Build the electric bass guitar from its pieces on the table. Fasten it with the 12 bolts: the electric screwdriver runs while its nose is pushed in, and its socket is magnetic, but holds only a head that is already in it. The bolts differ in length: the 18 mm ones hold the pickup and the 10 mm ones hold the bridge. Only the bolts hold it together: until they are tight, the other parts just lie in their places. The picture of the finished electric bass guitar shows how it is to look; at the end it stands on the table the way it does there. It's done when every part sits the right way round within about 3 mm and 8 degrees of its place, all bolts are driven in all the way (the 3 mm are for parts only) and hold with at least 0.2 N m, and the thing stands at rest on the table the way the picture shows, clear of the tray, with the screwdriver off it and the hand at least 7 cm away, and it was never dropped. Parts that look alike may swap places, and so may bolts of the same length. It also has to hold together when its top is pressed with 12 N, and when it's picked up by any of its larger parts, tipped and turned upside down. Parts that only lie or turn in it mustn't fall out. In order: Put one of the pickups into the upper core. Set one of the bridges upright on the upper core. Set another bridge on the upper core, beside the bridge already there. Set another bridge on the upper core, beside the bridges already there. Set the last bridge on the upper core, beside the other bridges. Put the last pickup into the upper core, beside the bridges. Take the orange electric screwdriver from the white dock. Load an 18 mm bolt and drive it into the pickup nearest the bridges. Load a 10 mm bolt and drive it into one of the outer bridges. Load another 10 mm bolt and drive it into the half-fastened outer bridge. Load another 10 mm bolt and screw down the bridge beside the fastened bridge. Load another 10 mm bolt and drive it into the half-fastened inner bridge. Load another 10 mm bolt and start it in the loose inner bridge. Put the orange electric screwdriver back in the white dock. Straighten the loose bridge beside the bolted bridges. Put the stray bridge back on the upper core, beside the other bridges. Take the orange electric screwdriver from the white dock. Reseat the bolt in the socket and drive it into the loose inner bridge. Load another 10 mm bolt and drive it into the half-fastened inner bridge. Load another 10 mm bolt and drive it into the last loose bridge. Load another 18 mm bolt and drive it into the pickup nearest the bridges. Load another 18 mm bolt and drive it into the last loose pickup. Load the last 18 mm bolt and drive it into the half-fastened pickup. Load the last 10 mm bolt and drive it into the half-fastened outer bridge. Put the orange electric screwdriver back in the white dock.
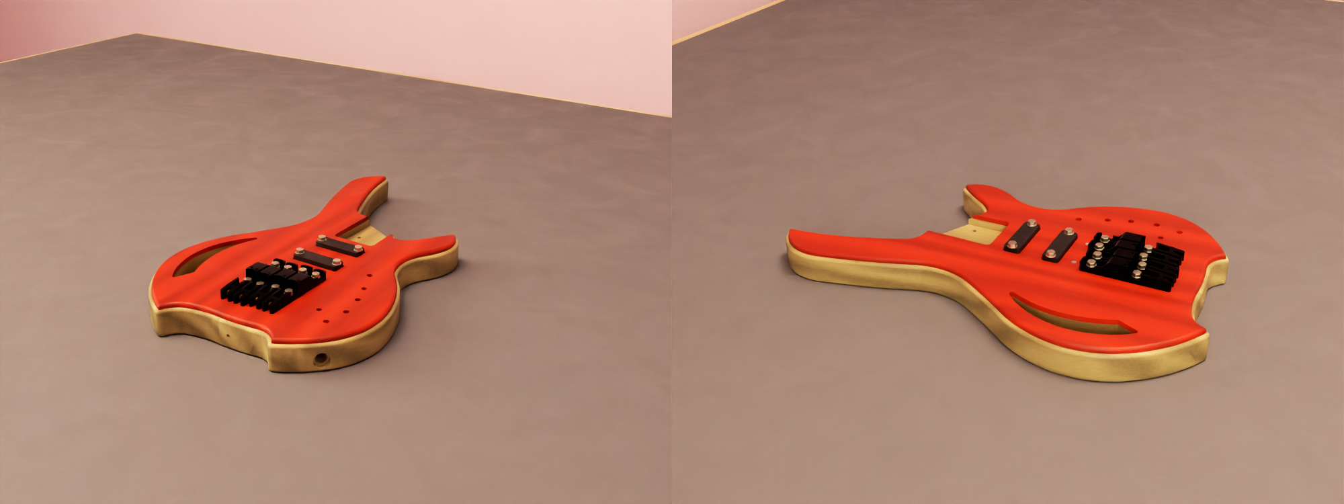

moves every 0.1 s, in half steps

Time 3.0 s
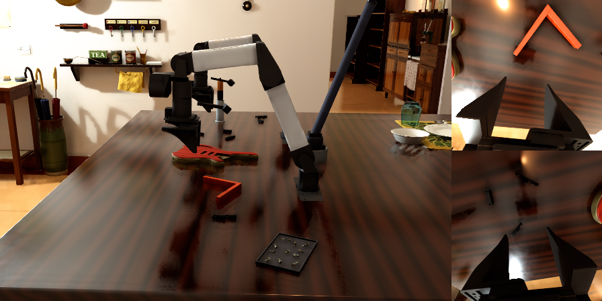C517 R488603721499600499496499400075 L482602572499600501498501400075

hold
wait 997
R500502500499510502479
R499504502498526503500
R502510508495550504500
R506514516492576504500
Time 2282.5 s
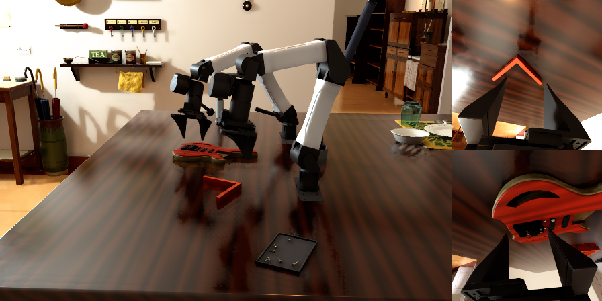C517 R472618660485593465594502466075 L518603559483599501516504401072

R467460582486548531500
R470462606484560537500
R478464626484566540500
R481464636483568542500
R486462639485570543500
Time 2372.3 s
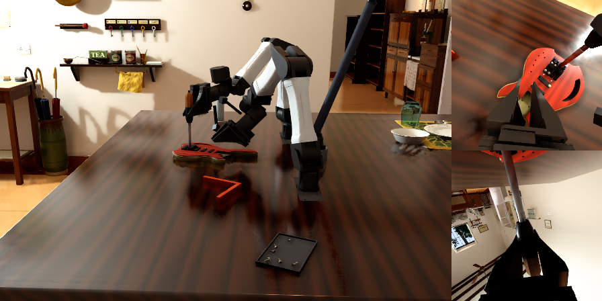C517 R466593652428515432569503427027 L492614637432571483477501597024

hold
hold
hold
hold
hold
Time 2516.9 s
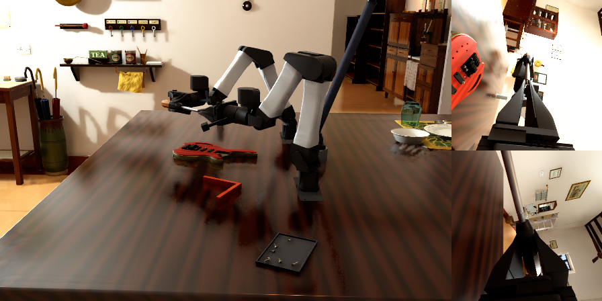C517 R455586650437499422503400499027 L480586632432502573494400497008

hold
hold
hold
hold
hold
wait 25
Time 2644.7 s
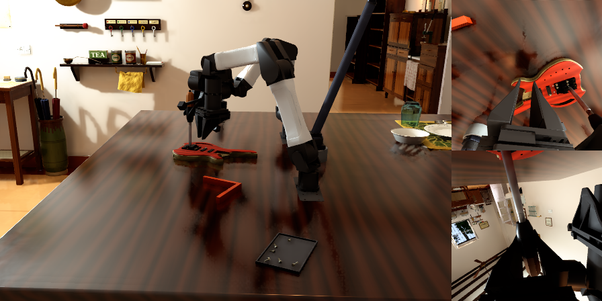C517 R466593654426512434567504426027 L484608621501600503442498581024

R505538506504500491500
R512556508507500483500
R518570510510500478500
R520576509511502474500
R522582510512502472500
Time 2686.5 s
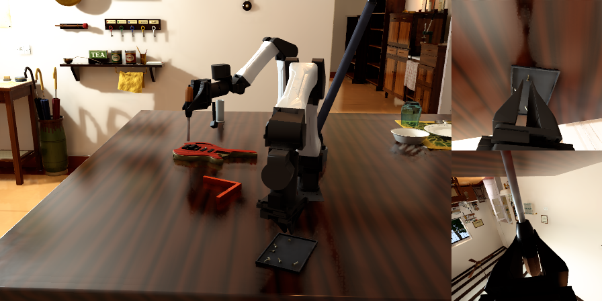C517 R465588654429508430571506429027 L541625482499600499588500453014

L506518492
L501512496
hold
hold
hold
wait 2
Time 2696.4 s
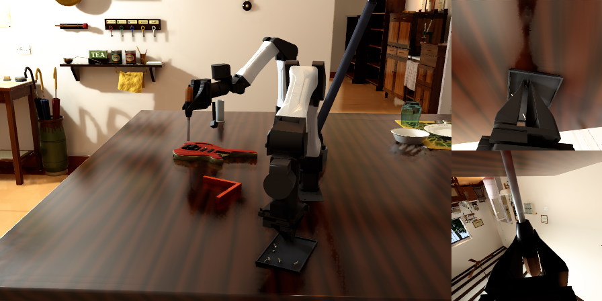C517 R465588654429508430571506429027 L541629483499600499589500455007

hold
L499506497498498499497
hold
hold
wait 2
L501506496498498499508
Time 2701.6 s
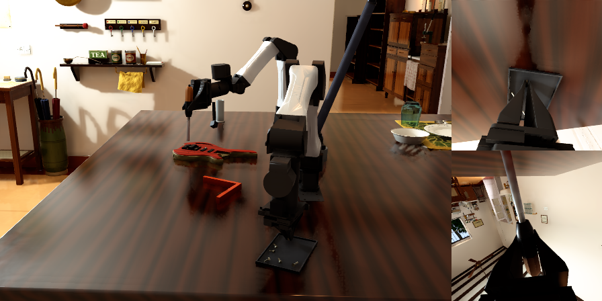C517 R465588654429508430571506429027 L541627482499600498588500453006

L499456494494578501500
L498462489494598501500
L499476484496614499500
L495496482498620499500
L494512481501620498500
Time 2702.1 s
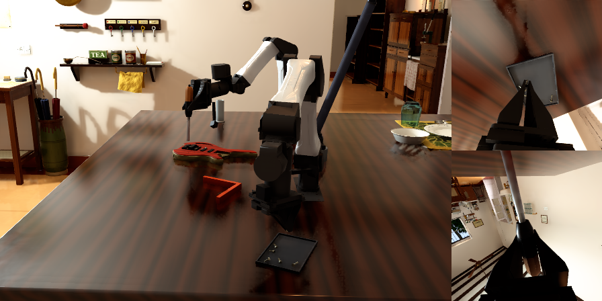C517 R465588654429508430571506429027 L540622481497600496555498417006

L493524483504606498500
L491530484504588498500
L492530487506562499500
L495528494
L497524493502520501500
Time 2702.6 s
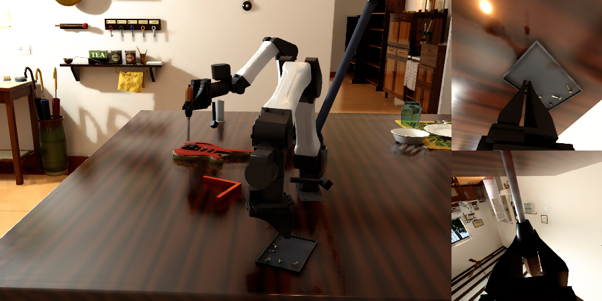C517 R465588654429508430571506429027 L539626479498600500510501401006

L497522493
L497520493
L496518495
L498514496
L499512497499502502515
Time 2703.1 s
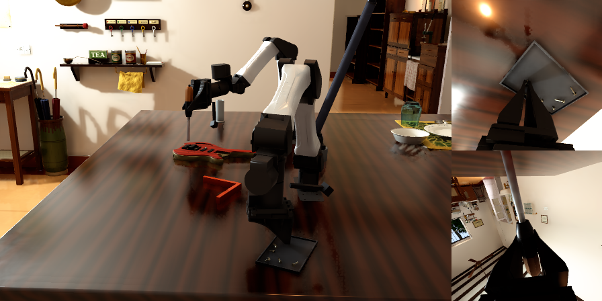C517 R465588654429508430571506429027 L540629479498600501507501400006

L498508496499502502508
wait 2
L496504492
L496498492
L499490494496500502500
L498484499499488502500
L501478503499472502500
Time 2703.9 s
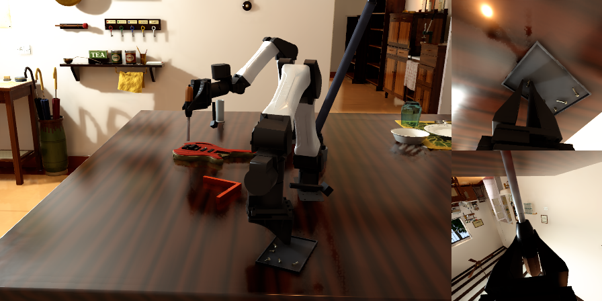C517 R465588654429508430571506429027 L540629480499600502507502400014

L502478508500446500500
L501482516502420501500
L500484517502398501500
L497484518502382504500
L494482515502374504500
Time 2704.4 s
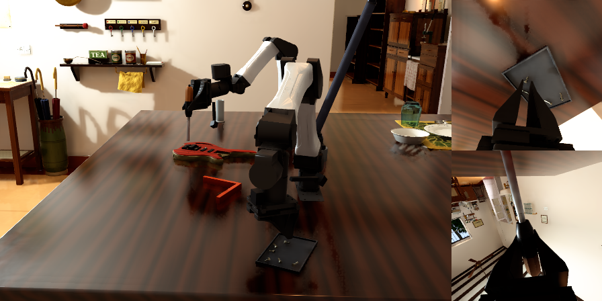C517 R465588654429508430571506429027 L540625480497600499545500411014

L493480514502370504500
L490478510503370507500
L489476509503370507500
L489480509504370508500
L488482506504372508500
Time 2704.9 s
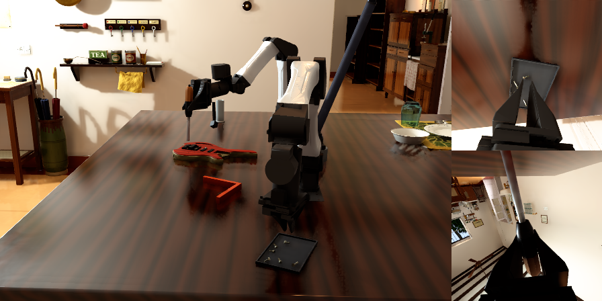C517 R465588654429508430571506429027 L540622480496600496593502462014

L489484502504372508500
L488488496503372509500
L488490492503370509500
L489492488503370509500
L487496484503370509500
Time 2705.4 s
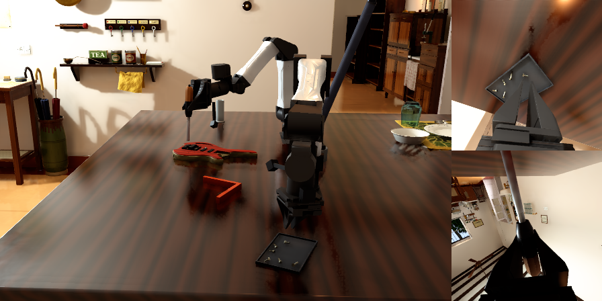C517 R465588654429508430571506429027 L540620481496600495594506533014

L488498482503370509500
L493500483504370508500
L496500481506370509500
L500502478506372509500
L502504480505374506500
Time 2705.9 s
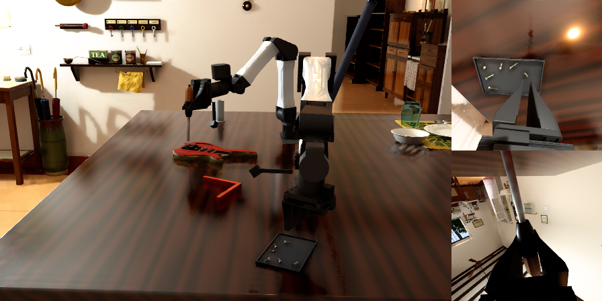C517 R465588654429508430571506429027 L540620479496600496550505587014

L502506480505384506500
L504510481504398505500
L505520486505426503500
L503528492503450502500
L502528494
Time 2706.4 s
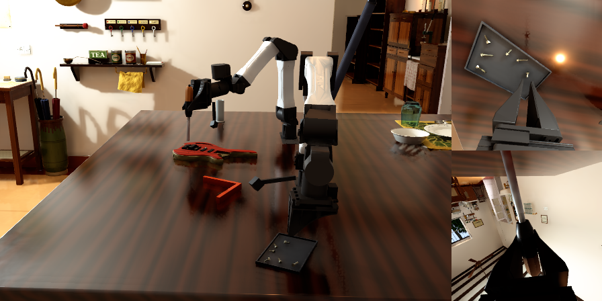C517 R465588654429508430571506429027 L542623479496600499498501600014

L499524494501484503500
L498516492
hold
hold
hold
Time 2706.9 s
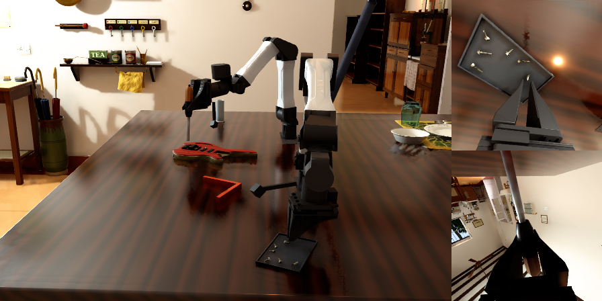C517 R465588654429508430571506429027 L542626479496600499492500600014

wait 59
L497502498
L494504498
L491506499
L491510499
L494512498
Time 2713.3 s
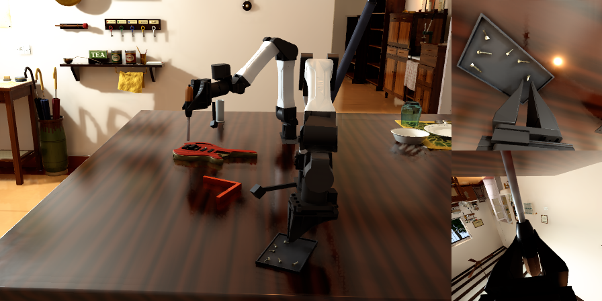C517 R465588654429508430571506429027 L541627479496600499492500600014

L495512497
L497512498
L498512496
L498512496
L498510496
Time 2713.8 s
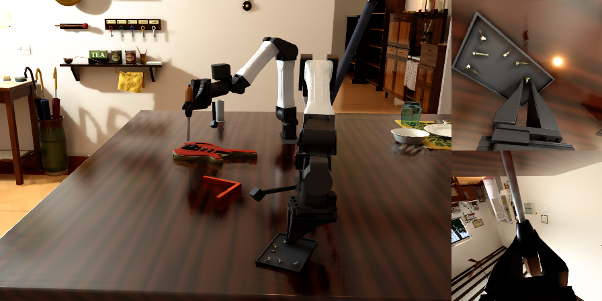C517 R465588654429508430571506429027 L541629479496600499492500600014

hold
L498506496
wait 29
L497504498
L496502499
L496502499500500500500
L496502499500500500496
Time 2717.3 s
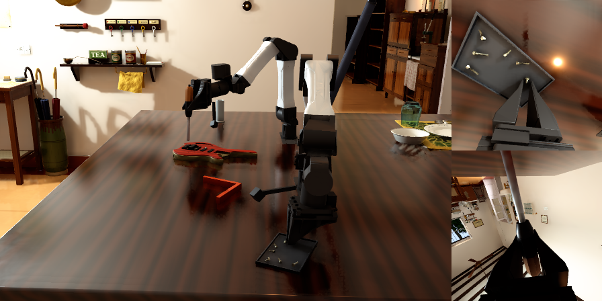C517 R465588654429508430571506429027 L541629479496600499492500600012

hold
L498502499502498501497
hold
L498502499500498500497
hold
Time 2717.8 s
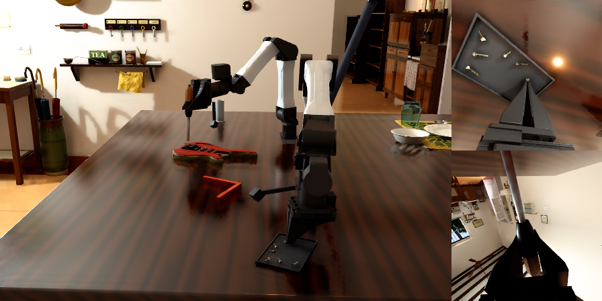C517 R465588654429508430571506429027 L541629479496600499492500600001

hold
hold
hold
L498504499500498500506
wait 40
L500502500
L499498504
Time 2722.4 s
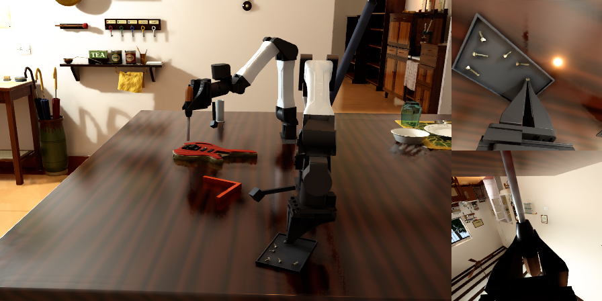C517 R465588654429508430571506429027 L541629479496600499492500600002

L500492510
L499480512
L496464509502500501500
L494456520501520496500
L492454536500548490500
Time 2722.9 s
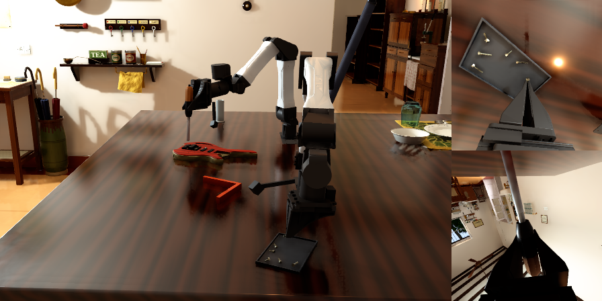C517 R465588654429508430571506429027 L540624480495600498494502600002

L485466557497580483500
L479480573495604479500
L475492582493618478500
L475498589493624478500
L476498591492626477500
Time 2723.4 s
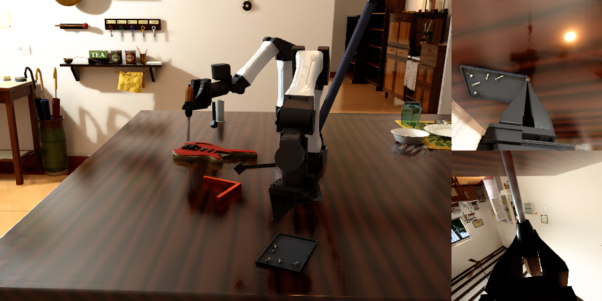C517 R465588654429508430571506430027 L533621493503600495551503586002

L475498589492626477500
L474496587492624477500
L474498584492622477500
L474498584490622476500
L476498583490622476500
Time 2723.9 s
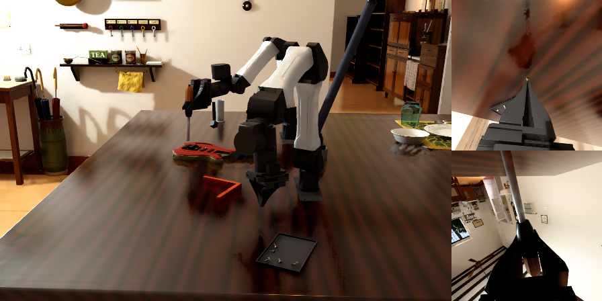C517 R465588654429508430571506430027 L526621512509599486595496530002

L476496581490620476500
L475494578488620475500
L474494577488618475500
L474492579487618474500
L477492579488616472500
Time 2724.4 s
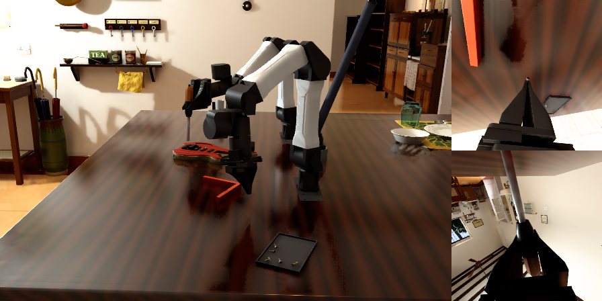C517 R465588654429508430571506430027 L519620530507597475590483459002

L480490578486616471500
L483490578486614468500
L483490581484614467500
L481490580481614465500
L479488580480614466500
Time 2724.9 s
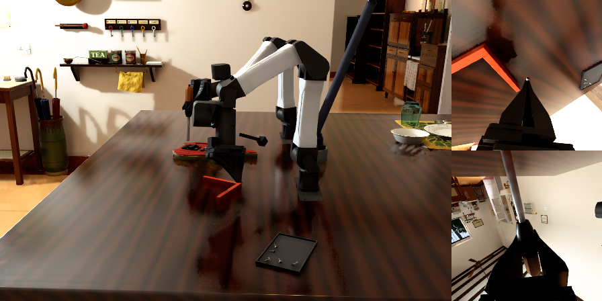C517 R465588654429508430571506430027 L513619547500593464538467413002

L475488578478614465500
L470488579475614466500
L467486579472616466500
L466486581470616470500
L466482584467616470500
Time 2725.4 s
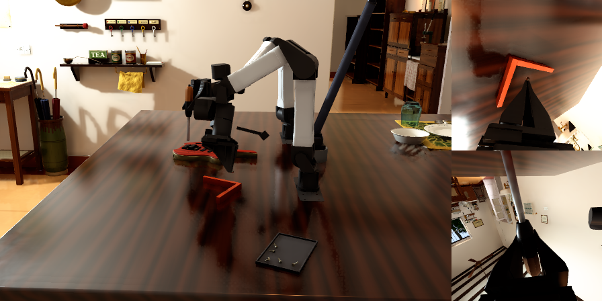C517 R465588654429508430571506430027 L507618566487589457467455417002

L464480584466614469500
R499480497 L459478591462616471500
R502482497 L457478594461616473500
R503478495 L457478601458616473500
R503472495497498508500 L455478607455614476500
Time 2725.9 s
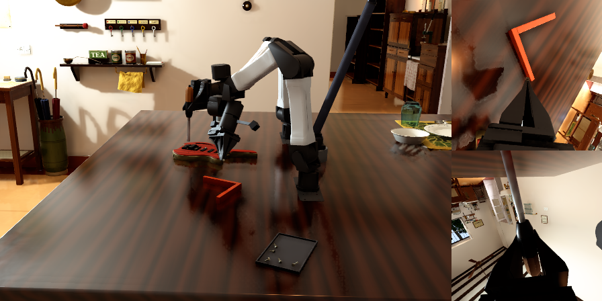C517 R466588653430508429571506430027 L501616586469584455418453469002

R515468481501482503500 L456478613454614478500
R533472462505462493500 L461478616450614480500
R553470442506438485500 L461480619449616482500
R572470424506418477500 L463482623445616484500
R589466418504406473500 L467482628443616487500
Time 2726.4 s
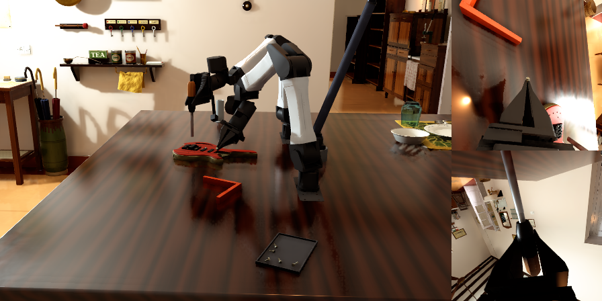C517 R470582646448512416585503448027 L497614608450577462415465540002

R599464417502400470500 L469482636441616491500
R604456424498400472500 L474484640439614494500
R600448433492404473500 L480486637439610497500
R586452446492416477500 L485490623444598500500
R568462457490432483500 L488492606452584503500
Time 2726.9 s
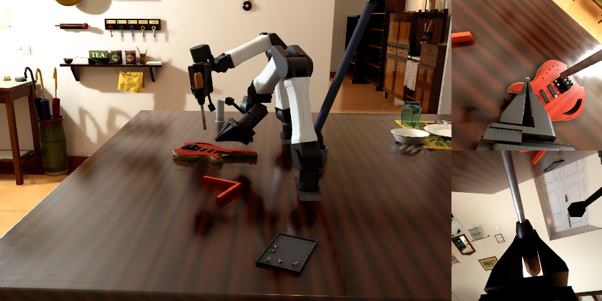C517 R481573634494514401599492492027 L495612629434571475453487587002

R545484473492452490500 L483500571464560502500
R526504487493470495500 L479508537476536503500
R511514495494484501500 L477510516
R500514500 L479510505493508503500
R499510502 L483506503
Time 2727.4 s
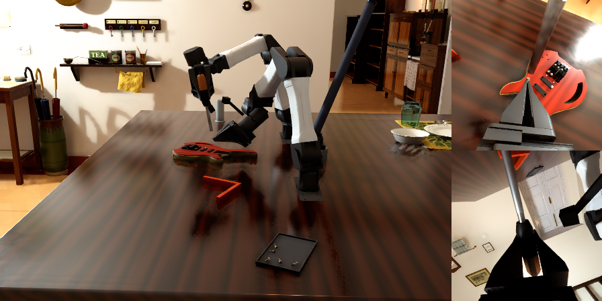C517 R485574631512512402598485511027 L492614636429567481475502597002

R497504501
R499500502
R502496501
hold
hold
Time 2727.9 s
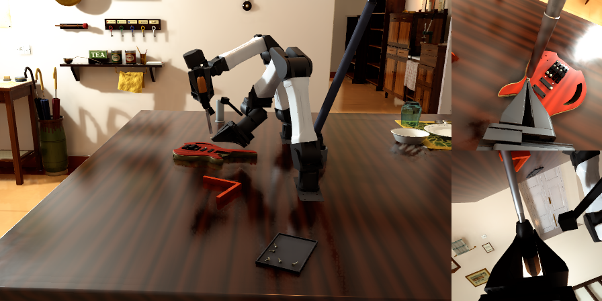C517 R485576631513512402598485511027 L491614636428567481476501597002

hold
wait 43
L497500501499502502490
R500492500
R500494500
R500498500
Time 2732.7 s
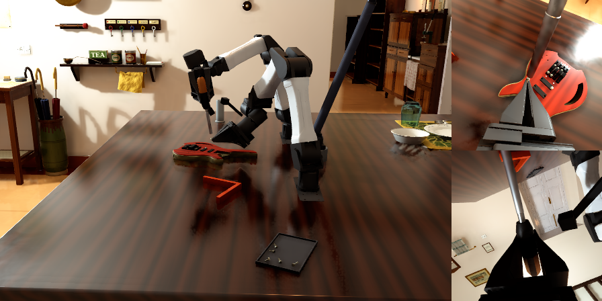C517 R485577631513512402598485511027 L491615636428567481476501597001

R498500499
R499500497 L499498502499500502500
R501502498
R503502499
R504502501 L497498501
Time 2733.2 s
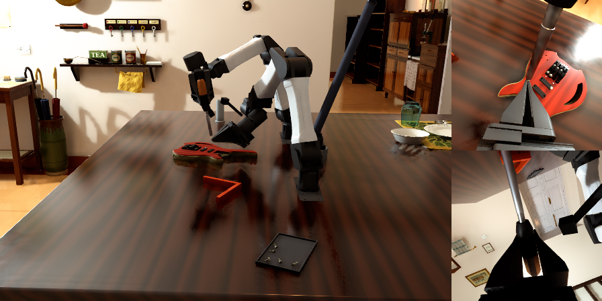C517 R485579631513512402598485511027 L491615636428567482476501597001

R502500501 L497496501
R500500500 L497494501
R498498499495496507500 L497492501499500504500
R498498499497496505500 L498490499
R500502500498496499500 L498488499501498506500
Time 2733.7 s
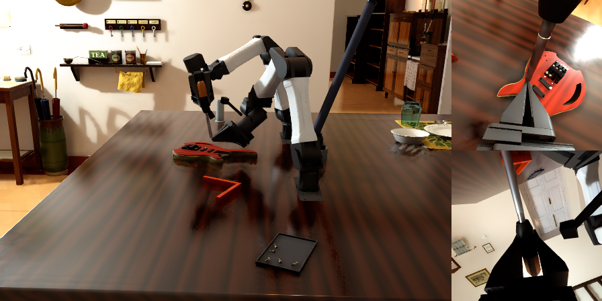C517 R485580632513512402598486511027 L491614637428567482476501597001

R503506499500496493500 L496484499500498507500
R504510501503496485500 L494482498502498508500
R502516501505496475500 L494480498500498510500
R497518501509496462500 L493478500
R493520500510494454500
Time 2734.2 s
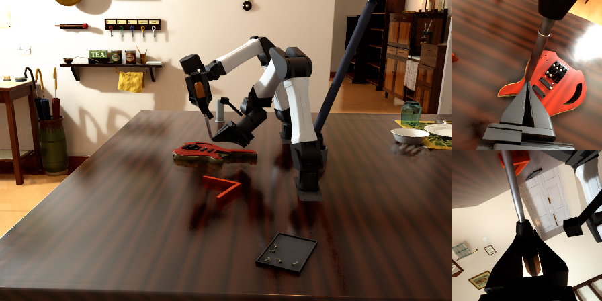C517 R483581631515512402597479512027 L491614637428567482477501597001

R490522498510494446500 L491478499
R489522495510494444500
R489522495510494444500
R486522495509494448500
R489518495508494457500
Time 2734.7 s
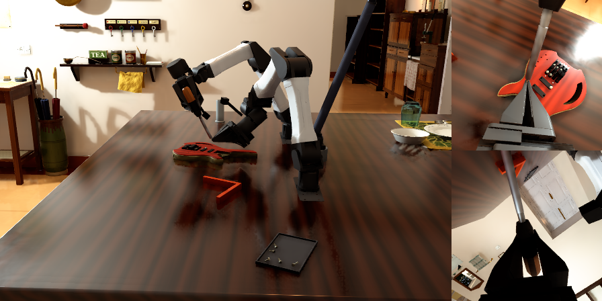C517 R477584629519512403589456512027 L491614637428568482477501597001

R495514497506494467500
R501510498503494475500
hold
hold
hold
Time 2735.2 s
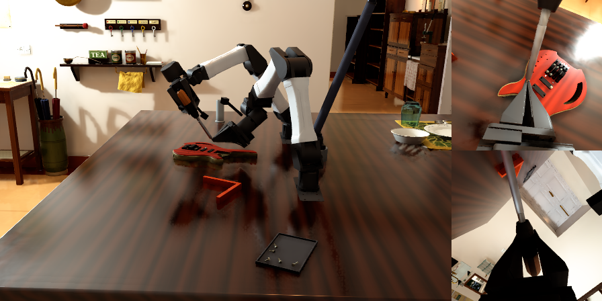C517 R475585629520512403585449511027 L492614637429568482477501597001

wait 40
R514502500500494493500 L488474499501496513500
L488472499503496514500
R517506500 L486466500503496517500
R520510499501494491500 L481460499502494521500
R523516499502494490500 L480454498503494524500
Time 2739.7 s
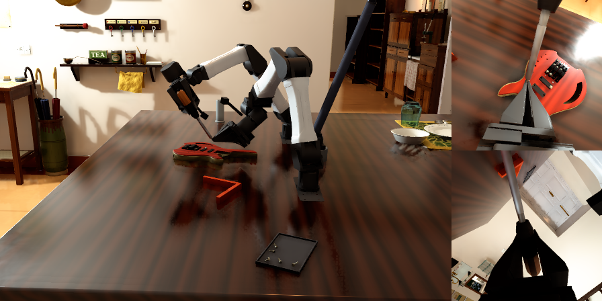C517 R475585629520512403585448511027 L491614637429568482476501597001

R523518499502494487500 L477448498503492527500
R523518499
R522514500 L477450498503494527500
R516506501502496490500 L481458499501496523500
R510496502502496494500 L486468500502496518500
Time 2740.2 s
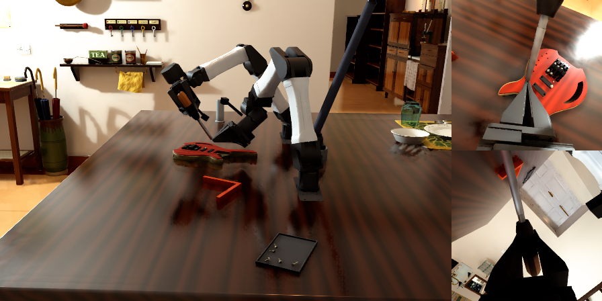C517 R476587629521512403585448512027 L492614636429568482476501597001

R509490501499496497500 L489476502500498514500
R506488502498496499500 L492482502499498512500
R506488502498498499500 L494486501
hold
L493484500500498510500
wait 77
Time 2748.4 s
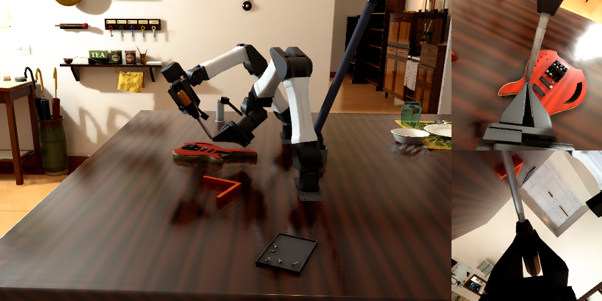C517 R475585629521512403585449512027 L492614637429568482476501597001

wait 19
L493486500502498508523
hold
hold
R506490499497496501500 L497494501501500503500
L498496499
R503490499497498501500 L500500500
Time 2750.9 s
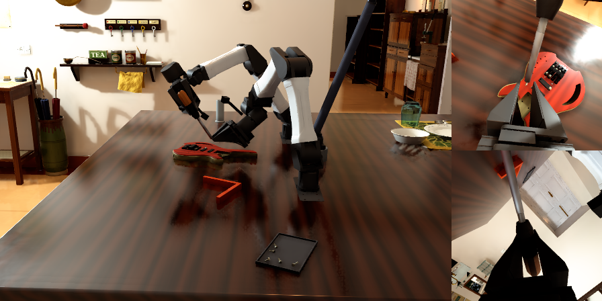C517 R475585629521512403585449512027 L491613637428567481476501597024

R496488499498500503500 L500502500500500500500
R481486499498504510500
R467484502497512518500 L499502502
R460482509499526526500
R457480519500538534500
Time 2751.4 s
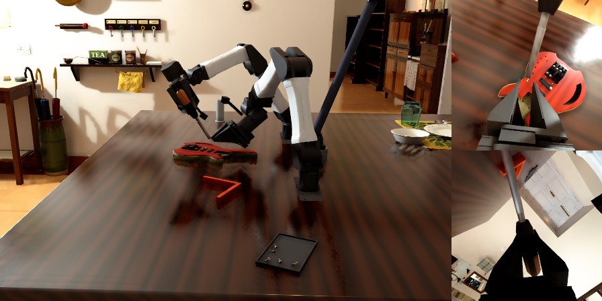C517 R473585629516513402587452508027 L492614637428567481476501597024

R461472531503552541500
R462464537503560548500
R466464542502564553500
R468464543501564554500
R468464546501566554500
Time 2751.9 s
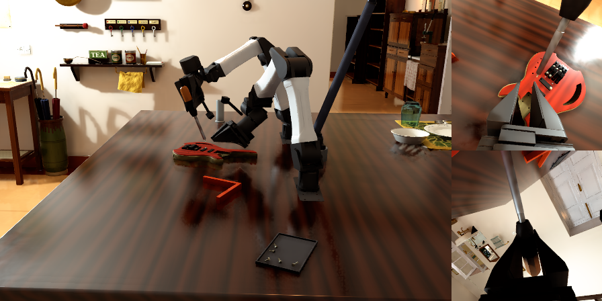C517 R472585637484519403593470479027 L491614637428567481476501597024

R468460546501568554500
R473456547501568554500
R475456546501568554500
R478456546501566552500
R483460542500562549500
